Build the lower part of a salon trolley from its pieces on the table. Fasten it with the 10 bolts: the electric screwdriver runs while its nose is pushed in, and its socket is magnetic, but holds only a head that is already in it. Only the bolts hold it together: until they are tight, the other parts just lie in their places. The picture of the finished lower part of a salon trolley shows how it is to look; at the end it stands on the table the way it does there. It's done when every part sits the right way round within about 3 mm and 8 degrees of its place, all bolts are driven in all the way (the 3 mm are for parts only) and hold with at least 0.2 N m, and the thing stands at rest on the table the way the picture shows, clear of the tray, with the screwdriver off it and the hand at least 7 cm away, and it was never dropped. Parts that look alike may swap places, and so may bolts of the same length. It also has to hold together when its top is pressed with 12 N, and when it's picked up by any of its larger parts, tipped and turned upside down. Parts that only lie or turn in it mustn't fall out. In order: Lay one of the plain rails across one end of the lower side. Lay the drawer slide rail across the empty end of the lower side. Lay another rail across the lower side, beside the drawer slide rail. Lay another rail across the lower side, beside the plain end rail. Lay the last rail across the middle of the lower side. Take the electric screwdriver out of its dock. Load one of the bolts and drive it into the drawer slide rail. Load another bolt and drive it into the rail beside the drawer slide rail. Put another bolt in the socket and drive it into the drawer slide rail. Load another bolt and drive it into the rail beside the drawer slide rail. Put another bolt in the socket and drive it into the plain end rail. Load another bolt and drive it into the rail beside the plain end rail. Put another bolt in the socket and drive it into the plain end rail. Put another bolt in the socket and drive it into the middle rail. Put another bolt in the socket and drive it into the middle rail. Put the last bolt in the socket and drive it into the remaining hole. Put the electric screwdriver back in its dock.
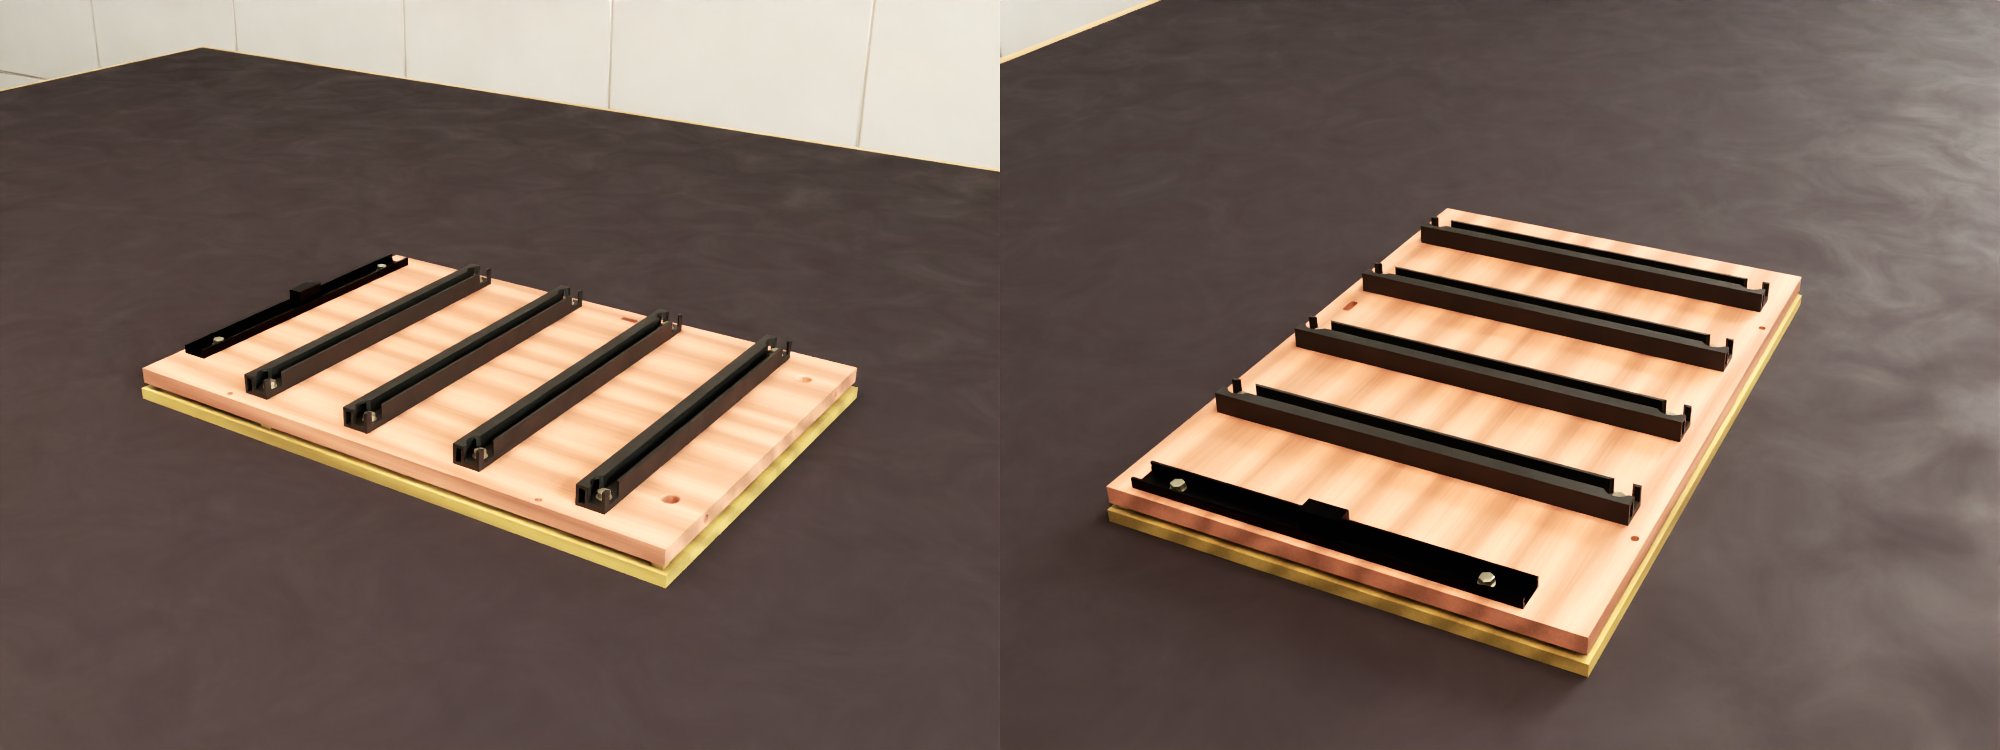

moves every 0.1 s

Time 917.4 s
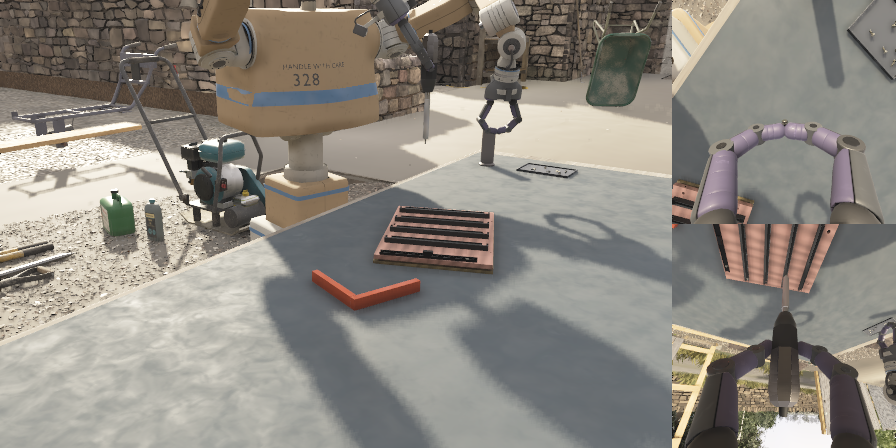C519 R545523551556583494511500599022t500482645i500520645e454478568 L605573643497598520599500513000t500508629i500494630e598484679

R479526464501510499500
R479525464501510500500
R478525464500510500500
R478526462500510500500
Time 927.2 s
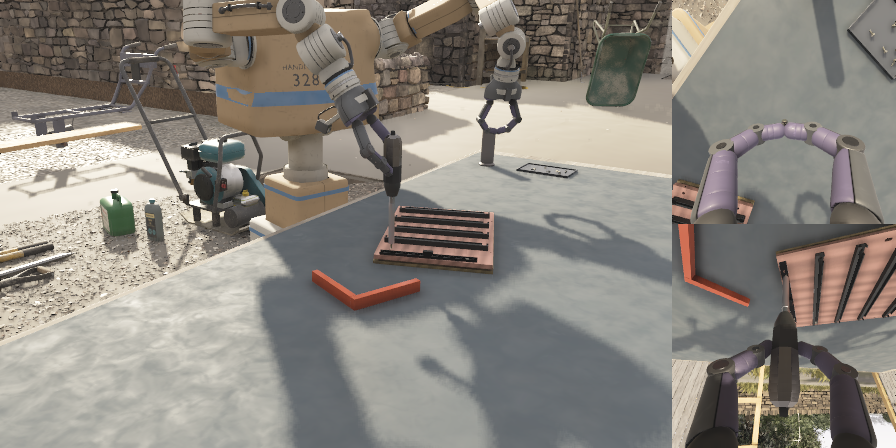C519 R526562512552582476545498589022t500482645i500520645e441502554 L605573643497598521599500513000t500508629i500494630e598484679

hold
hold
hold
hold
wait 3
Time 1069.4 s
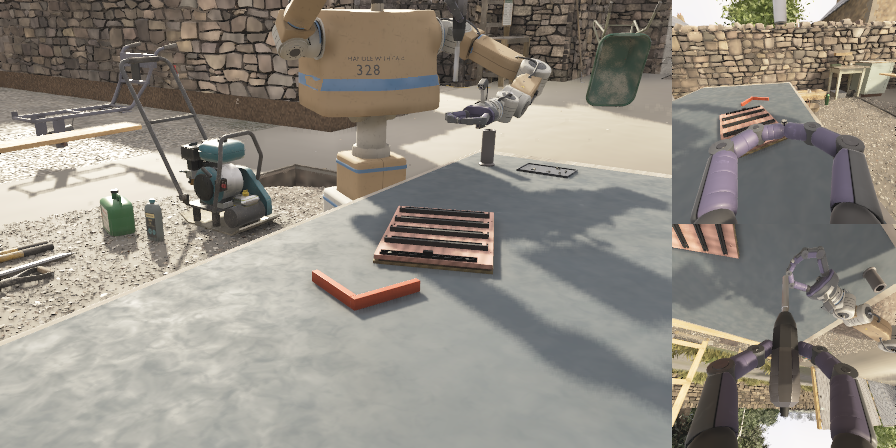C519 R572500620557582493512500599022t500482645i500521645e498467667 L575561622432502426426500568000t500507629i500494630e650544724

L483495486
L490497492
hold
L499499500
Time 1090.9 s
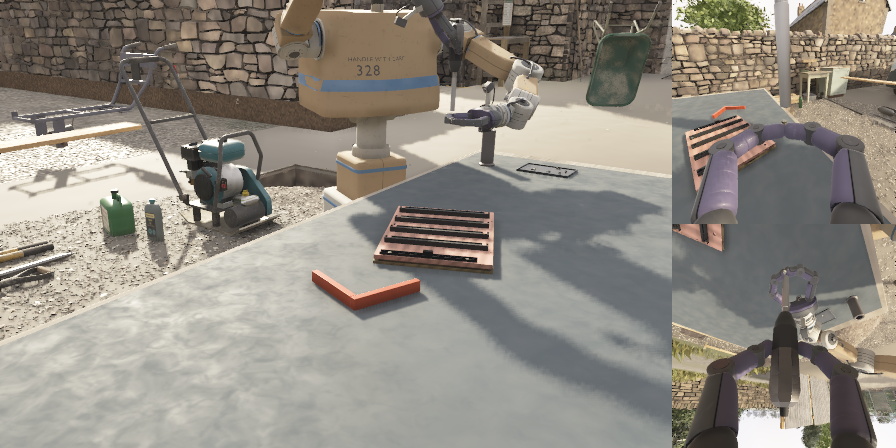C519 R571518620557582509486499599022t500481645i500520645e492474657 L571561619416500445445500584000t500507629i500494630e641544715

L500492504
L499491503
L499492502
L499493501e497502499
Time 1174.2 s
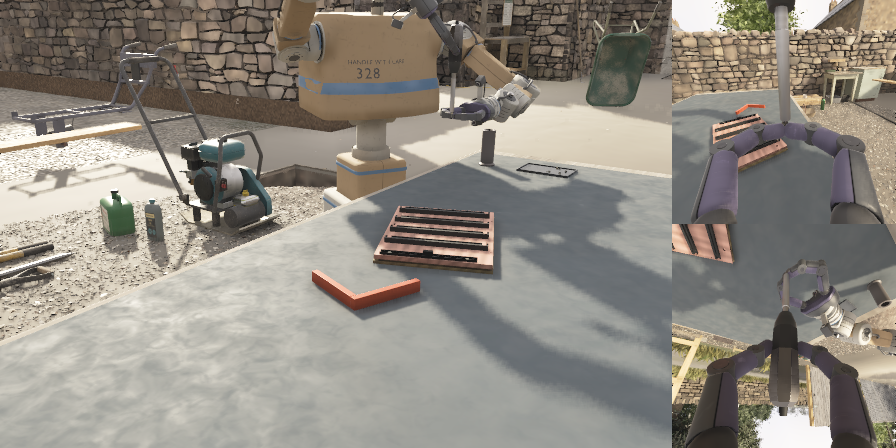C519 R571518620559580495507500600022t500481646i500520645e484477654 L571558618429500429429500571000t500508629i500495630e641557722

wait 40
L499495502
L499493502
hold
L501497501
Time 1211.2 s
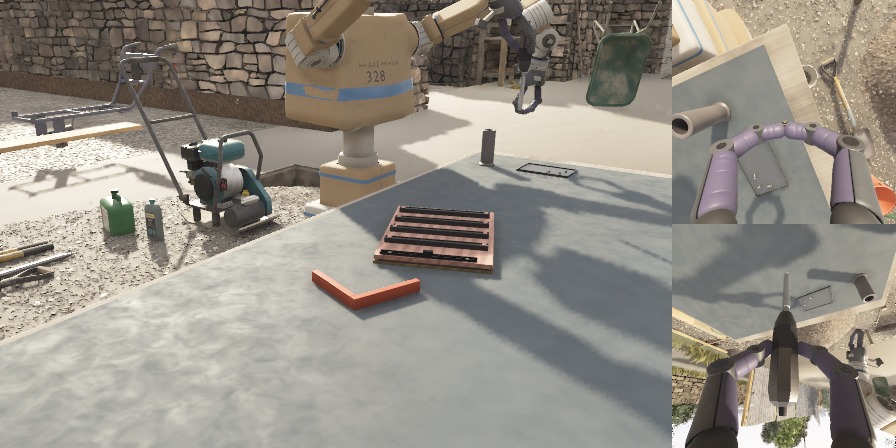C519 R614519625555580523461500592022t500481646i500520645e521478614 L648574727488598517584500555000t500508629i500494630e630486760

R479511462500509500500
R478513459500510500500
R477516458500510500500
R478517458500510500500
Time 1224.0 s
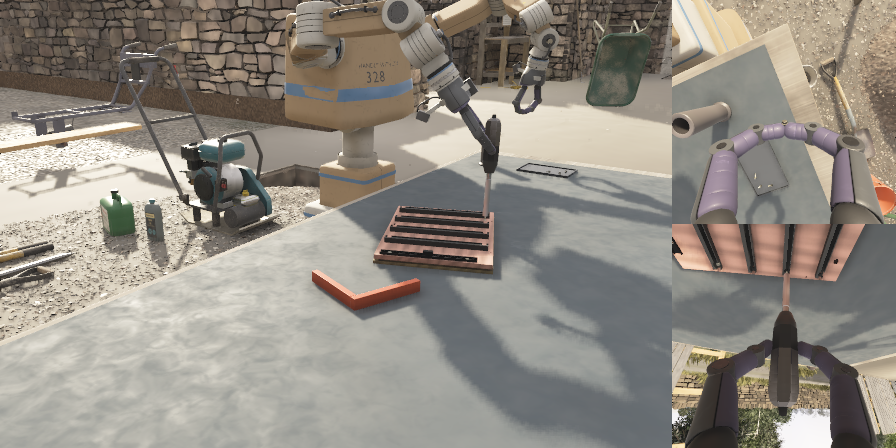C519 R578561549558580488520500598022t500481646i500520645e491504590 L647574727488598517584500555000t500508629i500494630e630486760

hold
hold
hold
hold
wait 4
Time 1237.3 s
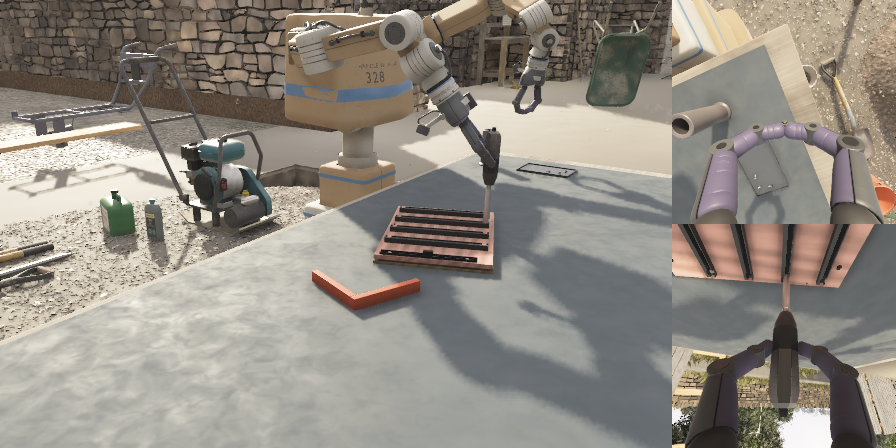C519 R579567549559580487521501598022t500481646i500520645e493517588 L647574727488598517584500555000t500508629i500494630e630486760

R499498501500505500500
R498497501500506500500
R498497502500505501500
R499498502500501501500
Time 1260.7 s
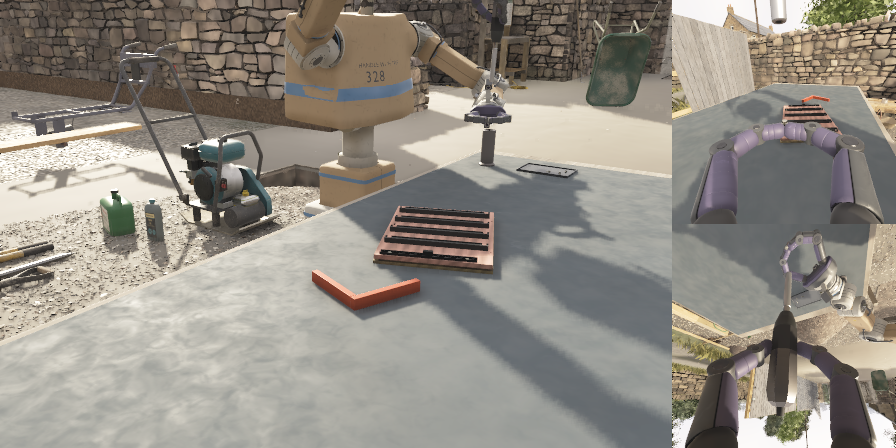C519 R596501624556579525461499592022t500480646i500520645e505469612 L596561624479501402402500521000t500507629i500494630e624555747

R498512504499499499500 L500498501500501500500
R497523504498499499500e493513485 L501498501
R497531503497499498500t500533482
R497532503497499498500
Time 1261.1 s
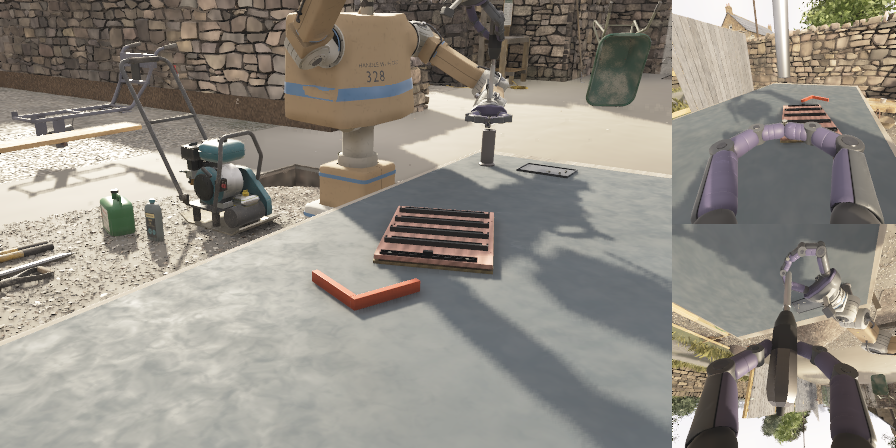C519 R595511625557579523460502592022t500481646i500520645e502475606 L596561624478501402402500522000t500507629i500494630e624555748

R498525503 L499499501
R498516502
hold
R499499502
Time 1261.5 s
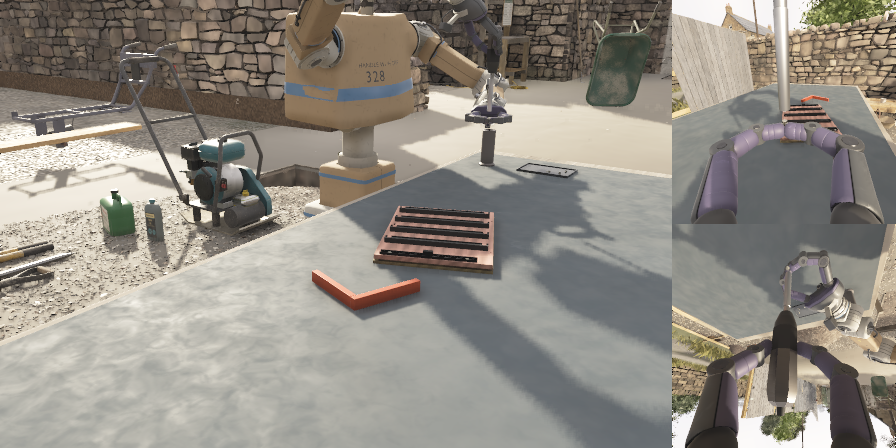C519 R595519625558578523459503591022t500481646i500520645e501479602 L596561624478501402402500522000t500507629i500494630e624555747

hold
Ri500456472
hold
hold
hold
hold
hold
hold
hold
hold
hold
hold
hold
hold
hold
Li500505497
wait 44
L500497502
Ri500456473 L500495503
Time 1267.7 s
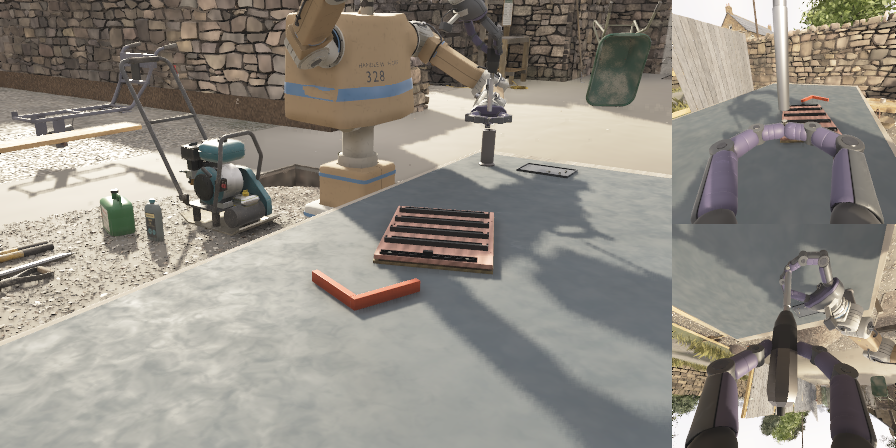C519 R595519625558578523459503591022t500481646i500520645e501479602 L596561624478501402402500522000t500507629i500494630e624555748

L500493503
L500492502
L499492501
L499493501
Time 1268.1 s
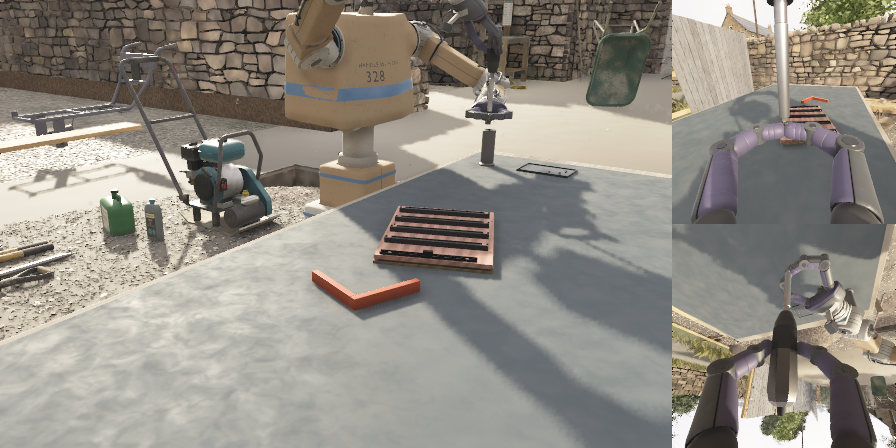C519 R595519625558578523459503591022t500481646i500520645e501479602 L596559624478501402402500522000t500507629i500494630e625554748

L499495501
L500497501
L500498501
hold
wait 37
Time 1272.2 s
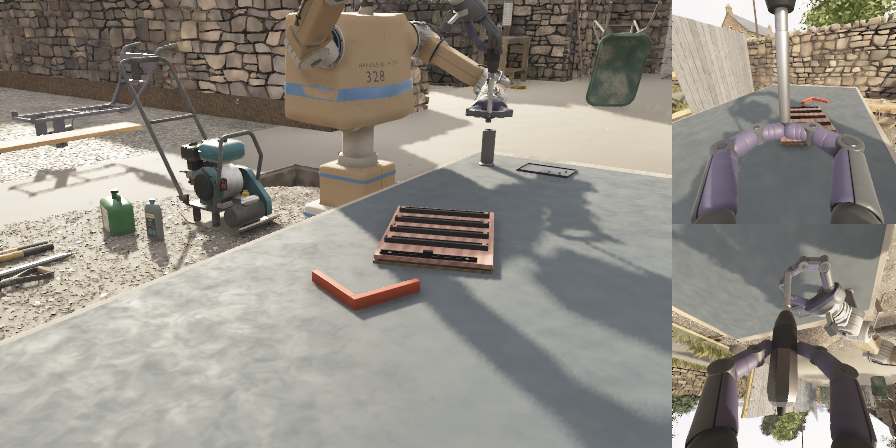C519 R595519625558578523459503591022t500481646i500520645e501479602 L596558624478501402402500522000t500507629i500494630e625553748

Rt500533481
L499498502
Rt500533482
hold
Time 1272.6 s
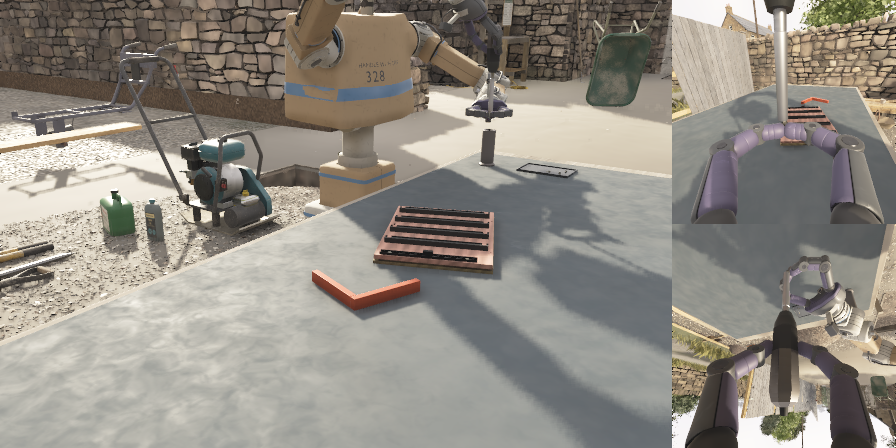C519 R595519625558578523459503591022t500481646i500520645e501479602 L596558624478501402402500522000t500507629i500494630e625553748

Ri500455472
hold
hold
hold
hold
hold
hold
hold
hold
hold
hold
hold
hold
hold
hold
hold
hold
hold
hold
hold
hold
Rt500532483
hold
hold
hold
hold
hold
hold
hold
hold
hold
hold
hold
hold
hold
hold
hold
hold
hold
hold
Ri500455471
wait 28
L500499500
L500499499
hold
hold
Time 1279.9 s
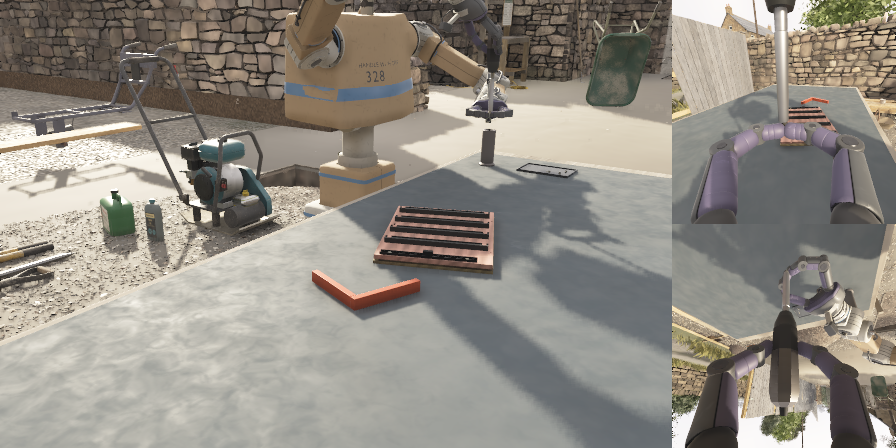C519 R595519625558578523459503591022t500481646i500520645e501479602 L596558624478501402402500522000t500507629i500494630e625553747

hold
hold
hold
hold
hold
hold
hold
hold
hold
hold
hold
L500498501
hold
hold
hold
hold
hold
hold
hold
hold
hold
Rt500531483
hold
hold
hold
hold
hold
hold
hold
hold
hold
hold
hold
hold
hold
hold
Ri500455470
hold
Rt500531484
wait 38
L500497502
Ri500454470 L501495502
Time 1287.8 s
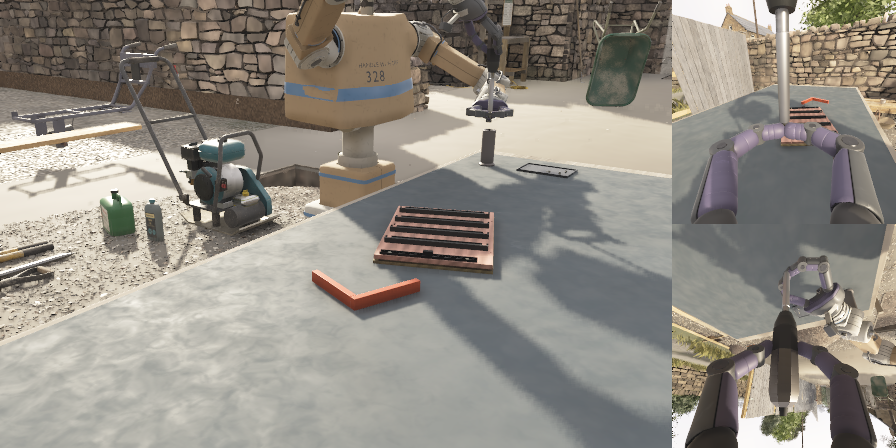C519 R595519625558578523459503591022t500481646i500520645e501479602 L596557624478501402402500522000t500507629i500494630e625553747

L501494501
hold
L499497501
hold
hold
hold
hold
hold
hold
hold
hold
hold
hold
hold
hold
hold
hold
hold
hold
hold
hold
hold
hold
hold
hold
hold
hold
hold
hold
hold
hold
hold
hold
hold
hold
hold
hold
hold
hold
Ri500454469
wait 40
Lt500499499i500502499
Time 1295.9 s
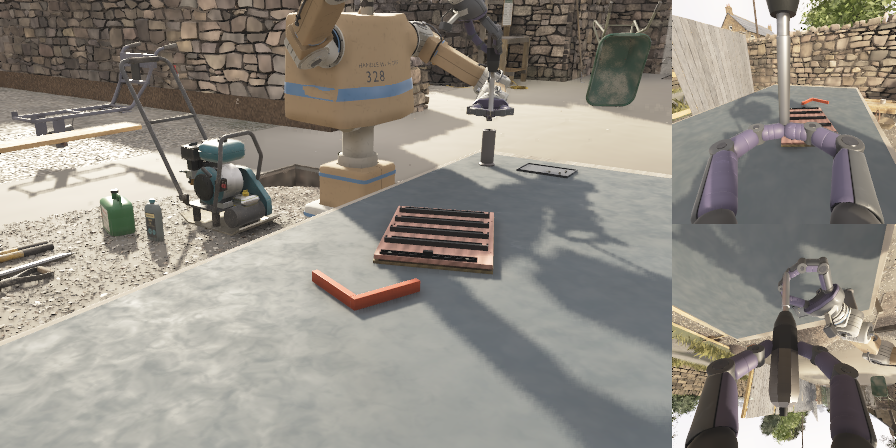C519 R595519625558578523459503591022t500481646i500520645e501479602 L597557624478501402402500522000t500507629i500494630e625553747

Lt500501500i500499500
Lt500503500i500497500
Lt500505500i500495500
L500499502t500507500i500493500
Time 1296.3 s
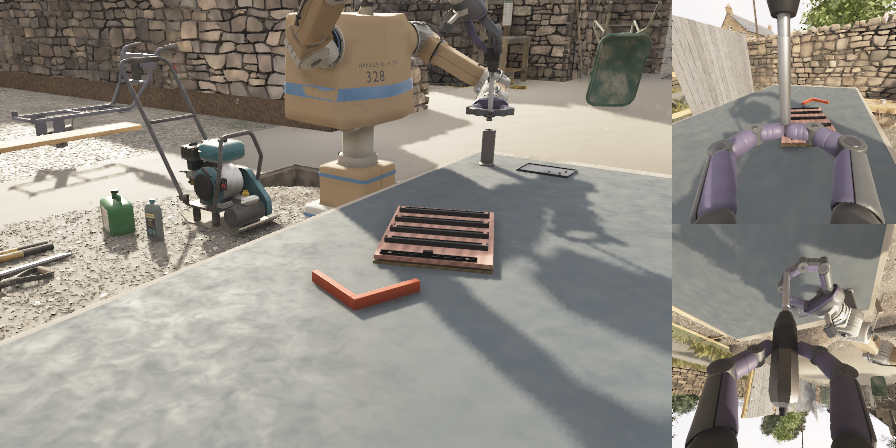C519 R595519625558578523459503591022t500481646i500520645e501479602 L597557624478501402402500522002t500510629i500492630e625553747

L500501504t500507500
L500503508t500506500e502499504
L501504511t500502500
R498496499 L501503510t500499500
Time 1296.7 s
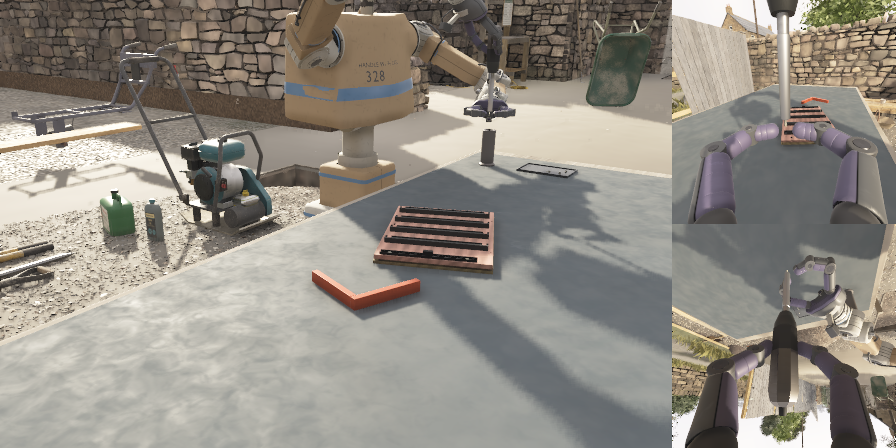C519 R595519625558578523459503591022t500481646i500520645e501479602 L597558625478501402402500522014t500517629i500487630e626553750

R497495495500501500500 Lt500497500
R495501485500502500500
R493509475500504500500
R492517465500506500500
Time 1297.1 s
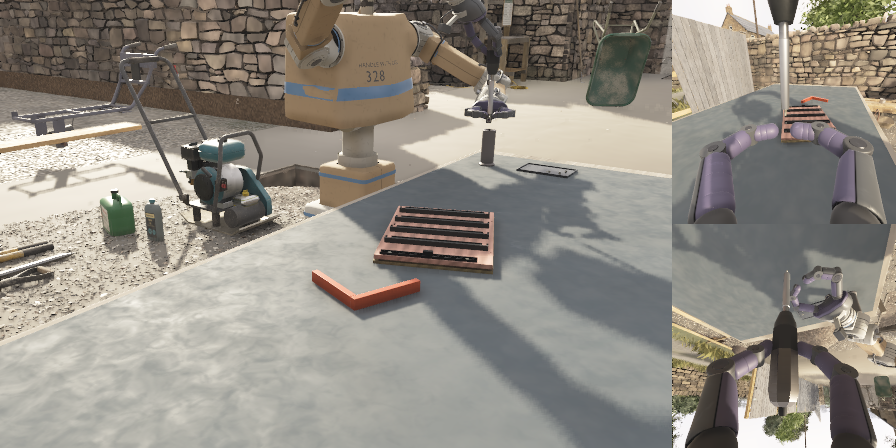C519 R593520619558578521462503592022t500481646i500520645e499481600 L597559627478501402402500522011t500515629i500487630e626553751

R491522458501508500500
R491524455501508500500
R492523455500508500500
R492523456500508500500
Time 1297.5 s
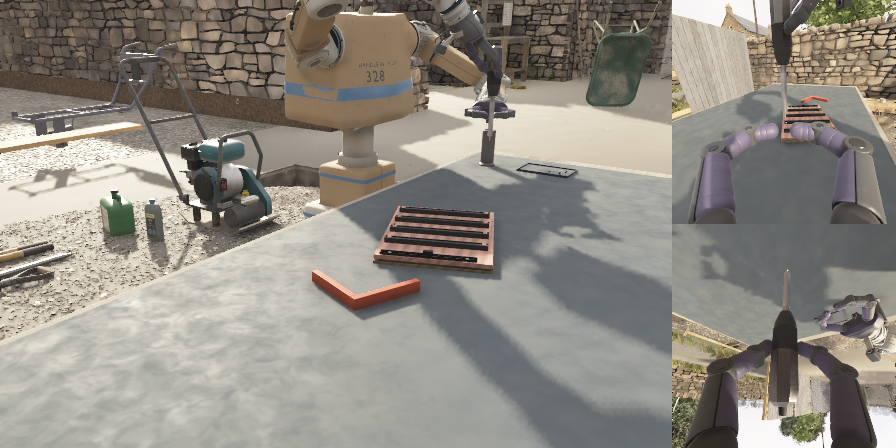C519 R590531599561578516473502596022t500481646i500520645e494488595 L597559627478501402402500522011t500514629i500487630e626553751

R491524457500508500500
R490524456500508500500
R489524457500508500500e497511496
R488527460500508500500
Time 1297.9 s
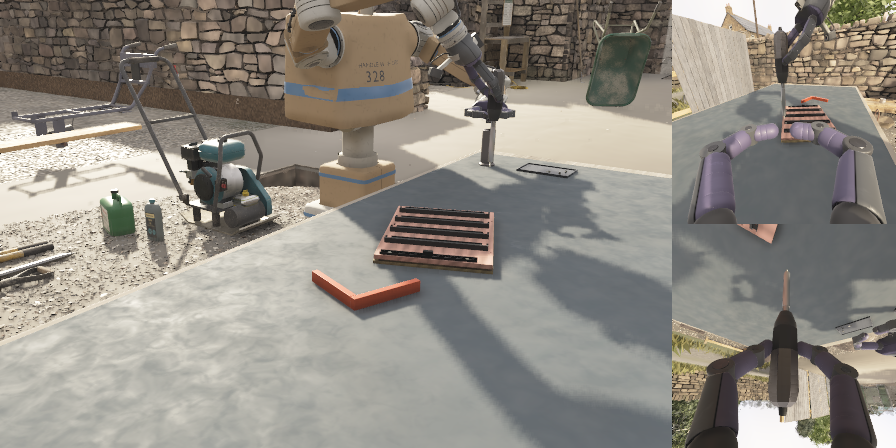C519 R586542580562578510483501599022t500481646i500520645e491494592 L597559627478501402402500522011t500514629i500487630e627553751

R488530463500508500500
R491531472500507500500
R493532479500505500500
R496525489
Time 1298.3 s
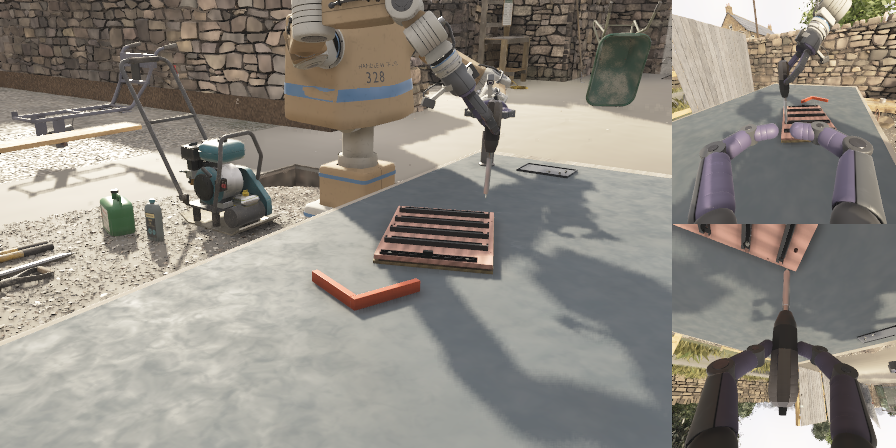C519 R583554567562578505492500600022t500481646i500520645e489501590 L597559627478501402402500522011t500514629i500487630e627553751

R497518496
R499508501499501500500
hold
hold
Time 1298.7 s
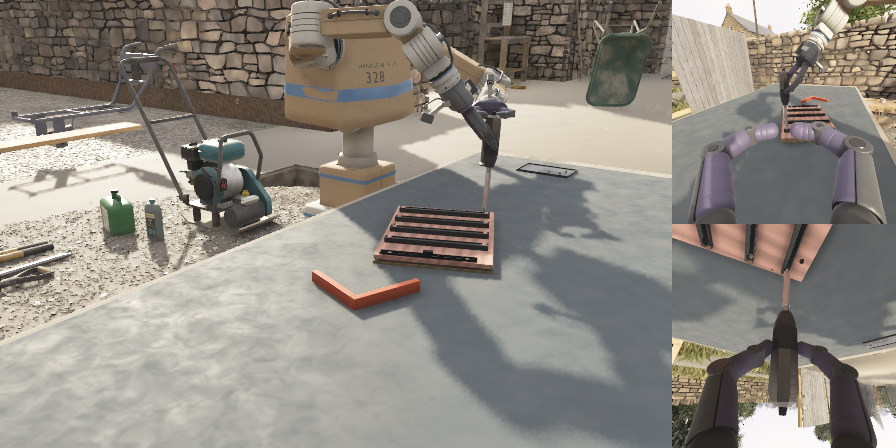C519 R582562565562578504494500600022t500481646i500520645e488504589 L597559627478501402402500522011t500514629i500487630e627553751

hold
hold
hold
hold
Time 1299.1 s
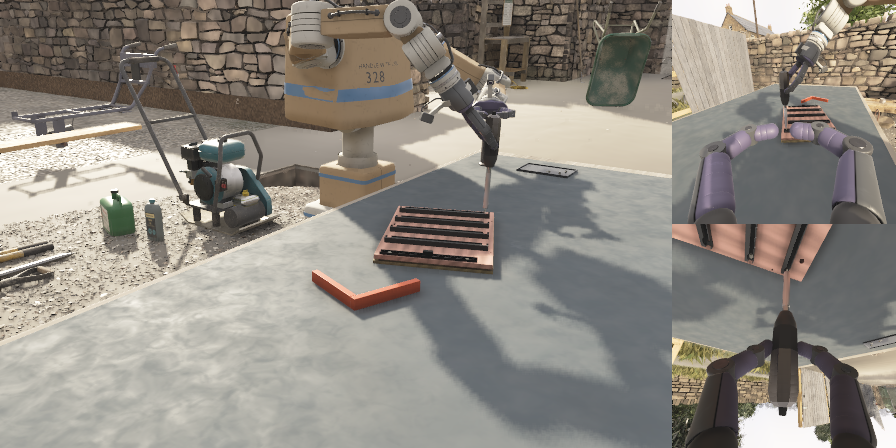C519 R582562565562578503494500600022t500481646i500520645e488504589 L597559627478501402402500522011t500514629i500487630e627553751

hold
hold
hold
hold
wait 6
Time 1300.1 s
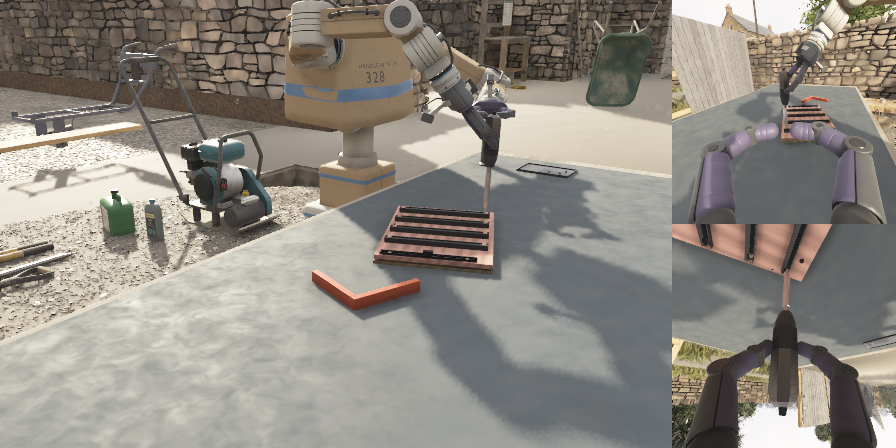C519 R582562565562578503494500600022t500481646i500520645e489504589 L597559627478501402402500522011t500514629i500487630e627553751

hold
hold
hold
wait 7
Rt500531485
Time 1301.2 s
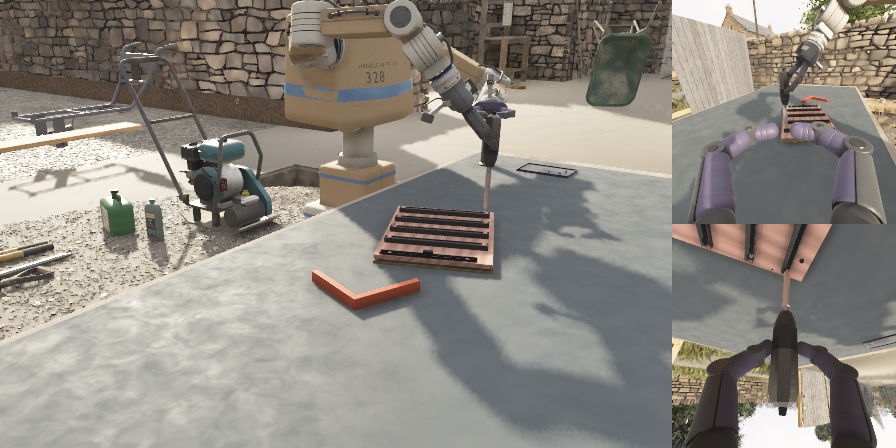C519 R582562565562578503494500600022t500481646i500520645e489504589 L597559627478501402402500522011t500514629i500487630e627553751

hold
Rt500531484
hold
hold
hold
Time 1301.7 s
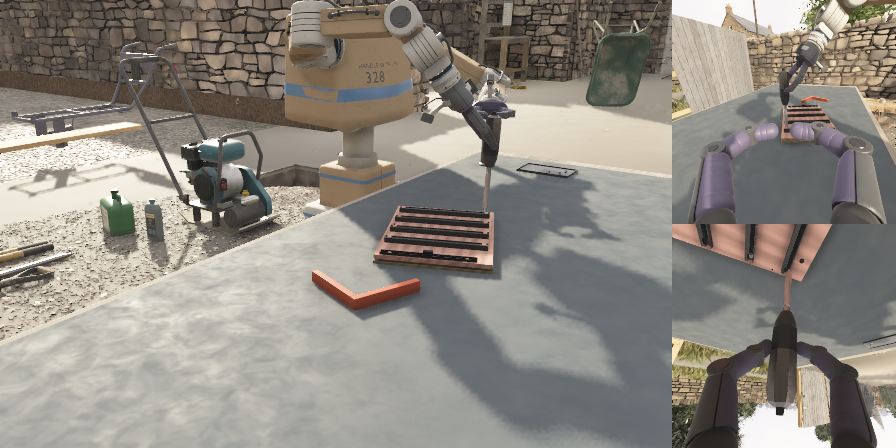C519 R582562565562578503494500600022t500480646i500519645e489504589 L597559627478501402402500522011t500514629i500487630e627553751

hold
hold
Rt500532483
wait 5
Ri500455470
hold
hold
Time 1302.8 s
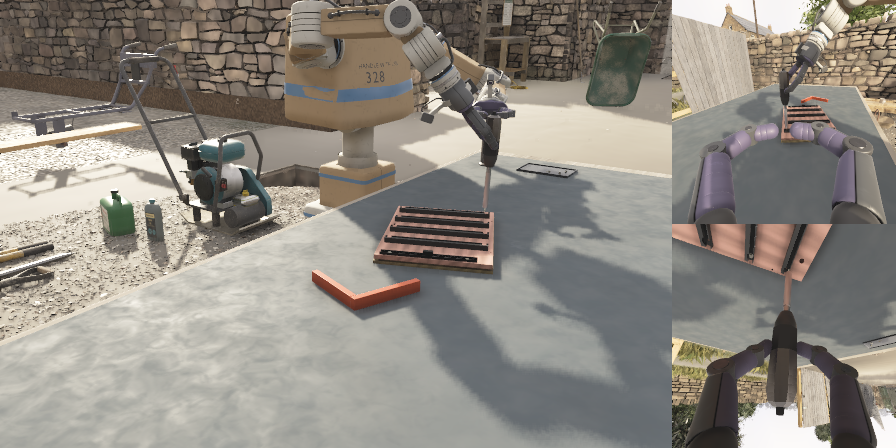C519 R582562565562578503494500600022t500480646i500519645e489504589 L597559627478501402402500522011t500514629i500487630e627553751

hold
hold
hold
hold
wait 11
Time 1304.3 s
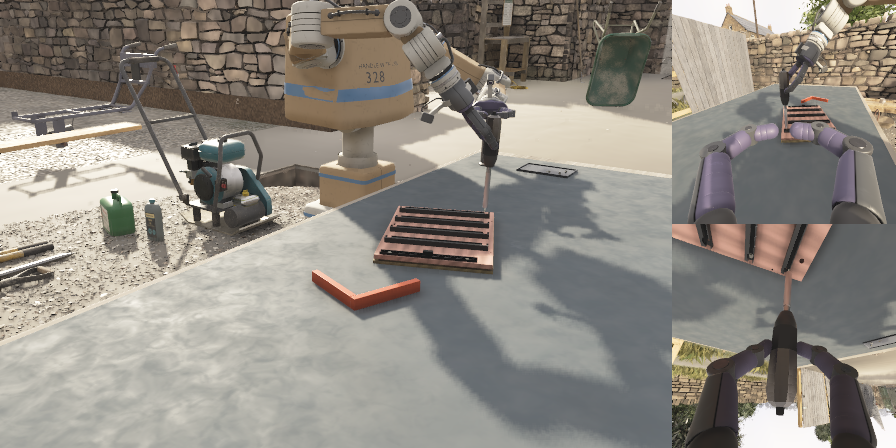C519 R582562565562578503494500600022t500480646i500519645e489504589 L597559627478501402402500522011t500514629i500487630e627553751

Ri500456471
hold
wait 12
Rt500533483
hold
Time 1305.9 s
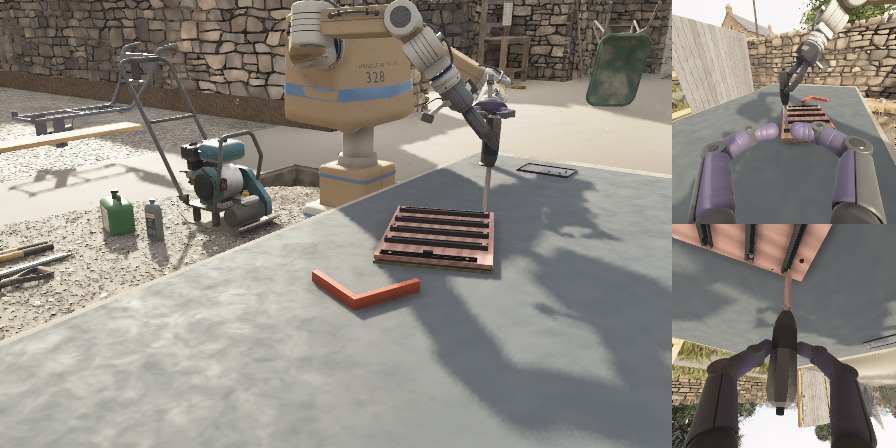C519 R582562565562578503494500600022t500480646i500519645e489504589 L597559627478501402402500522011t500514629i500487630e627553751

hold
hold
hold
hold
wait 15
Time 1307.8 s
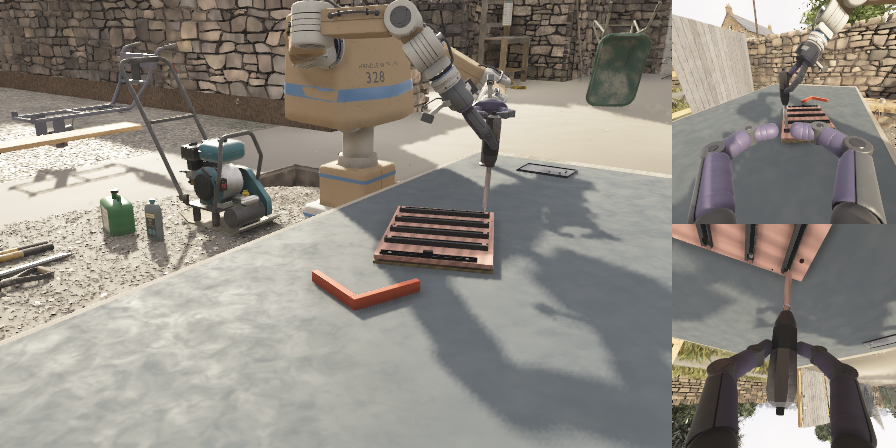C519 R582562565562578503494500600022t500480646i500520645e489504589 L597559627478501402402500522011t500514629i500487630e627553751

hold
hold
hold
Rt500533482
hold
Ri500456472
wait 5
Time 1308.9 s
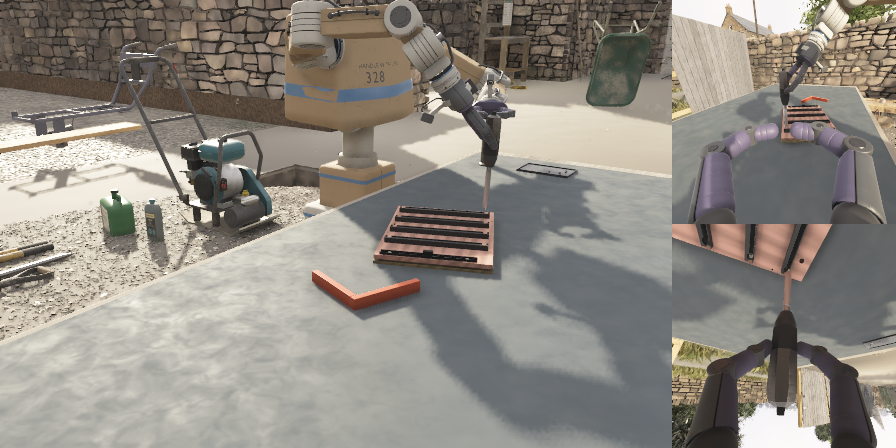C519 R582562565562578503494500600022t500481646i500520645e489504589 L597559627478501402402500522011t500514629i500487630e627553751

hold
hold
hold
hold
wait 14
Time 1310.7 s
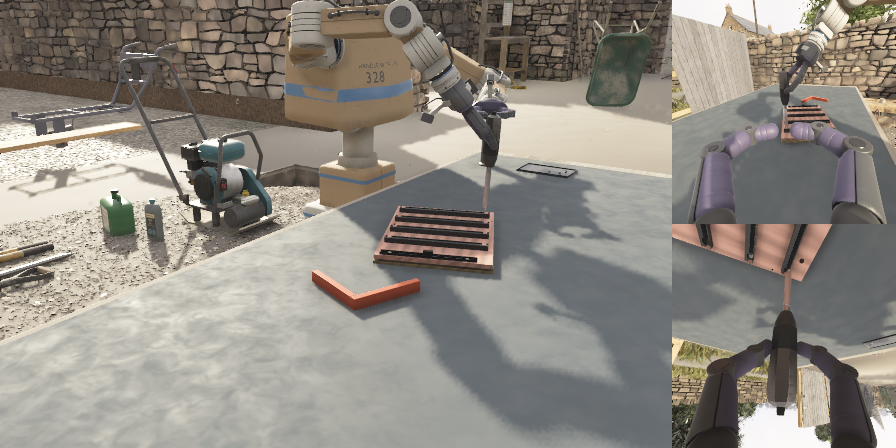C519 R582562565562578503494500600022t500481646i500520645e489504589 L597559627478501402402500522011t500514629i500487630e627553751

hold
hold
hold
hold
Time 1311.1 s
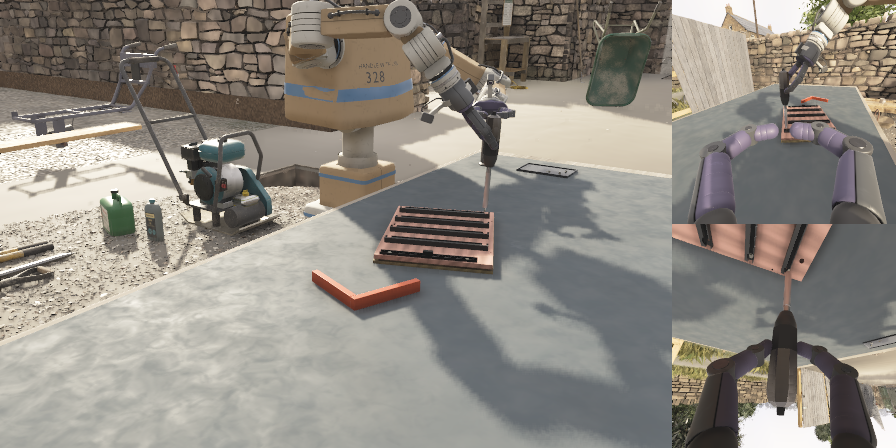C519 R582562565562578503494500600022t500481646i500520645e489504589 L597559627478501402402500522011t500514629i500487630e627553751

hold
hold
hold
hold
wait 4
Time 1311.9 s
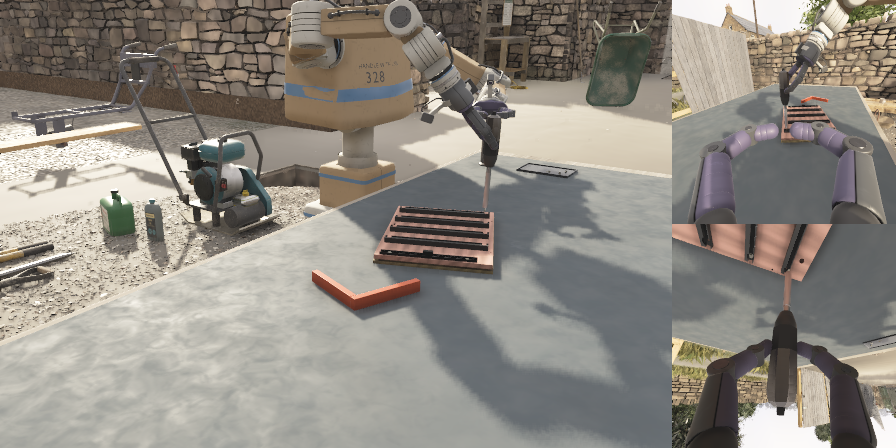C519 R582562565562578503494500600022t500481646i500520645e489504589 L597559627478501402402500522011t500514629i500487630e627553751

hold
hold
hold
hold
hold
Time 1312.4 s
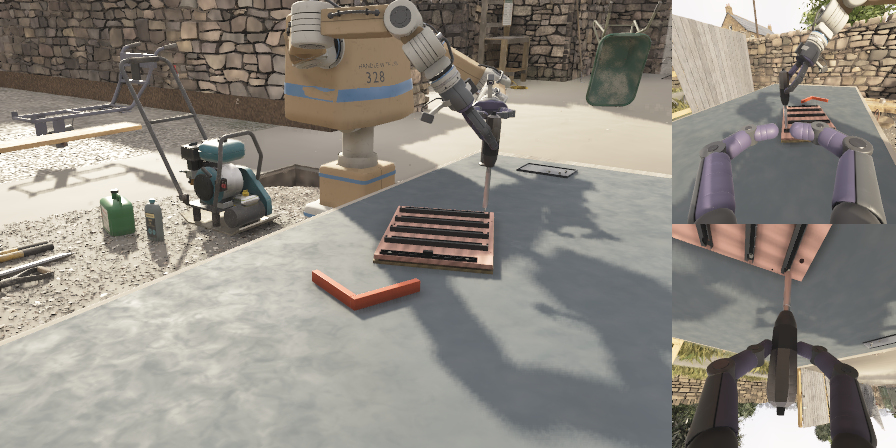C519 R582562565562578503494500600022t500481646i500520645e489504589 L597559627478501402402500522011t500514629i500487630e627553751

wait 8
Ri500456473
hold
hold
hold
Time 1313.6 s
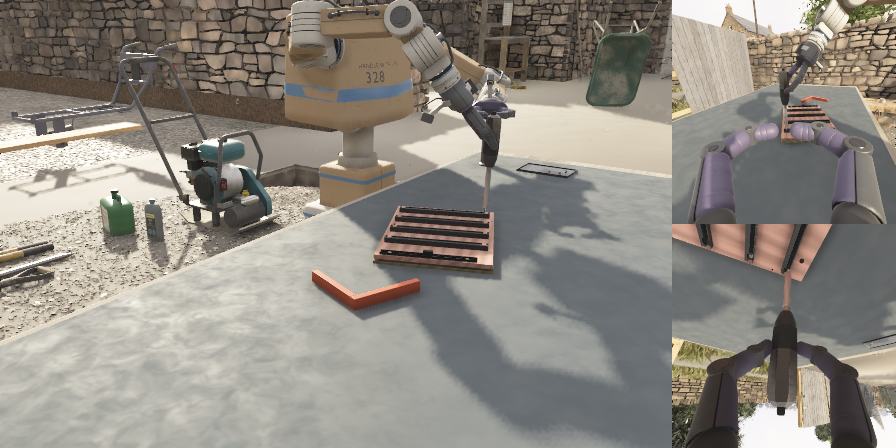C519 R582562565562578503494500600022t500481646i500520645e489504589 L597559627478501402402500522011t500514629i500487630e627553751

hold
hold
hold
hold
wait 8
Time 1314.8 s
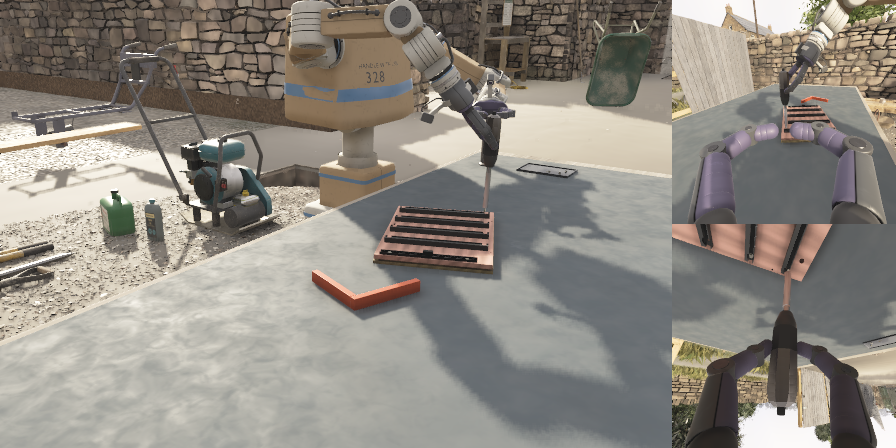C519 R582562565562578503494500600022t500481646i500520645e489504589 L597559627478501402402500522011t500514629i500487630e627553751

R500497501
hold
R501499500
R501501500
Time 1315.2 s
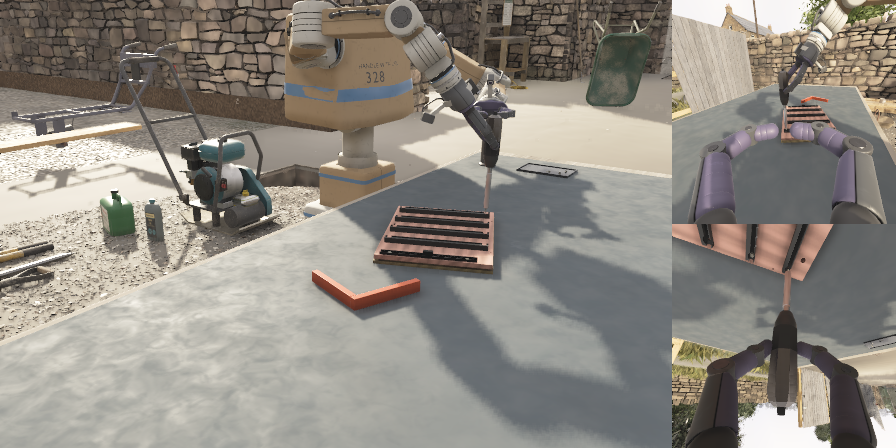C519 R583562564562578503494500600022t500481646i500520645e489504589 L597559627478501402402500522011t500514629i500487630e627553751

R500502501
hold
R499499502
hold
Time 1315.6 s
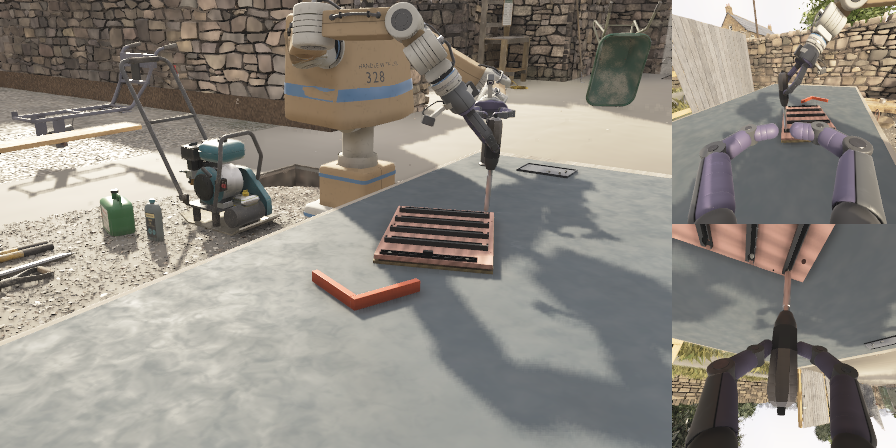C519 R583563564562578503494500600022t500481646i500520645e489505589 L597559627478501402402500522011t500514629i500487630e627553751

hold
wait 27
Rt500533481
hold
Rt500533482
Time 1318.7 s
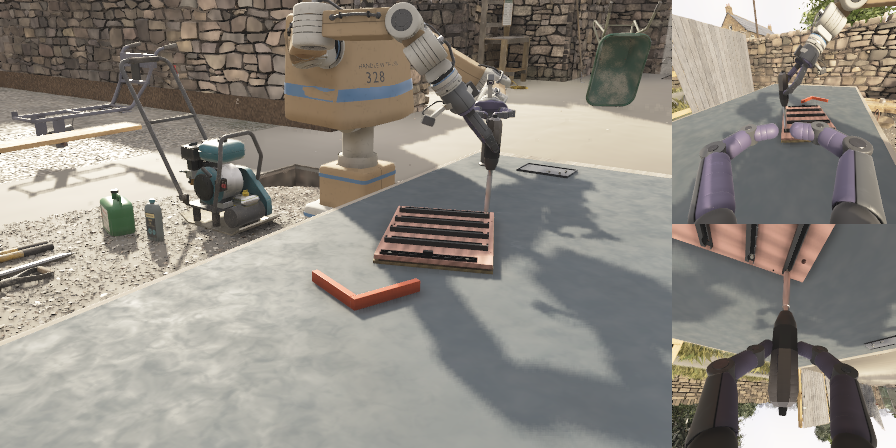C519 R583563564562578503494500600022t500481646i500520645e489505589 L597559627478501402402500522011t500514629i500487630e627553751

hold
Ri500455472
hold
hold
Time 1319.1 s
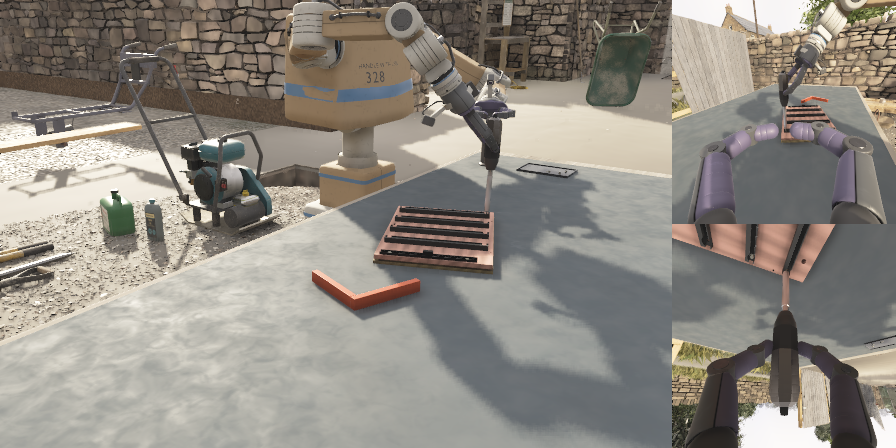C519 R583563564562578503494500600022t500482645i500521645e489505589 L597559627478501402402500522011t500514629i500487630e627553751

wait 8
Rt500532483
hold
hold
hold
hold
hold
hold
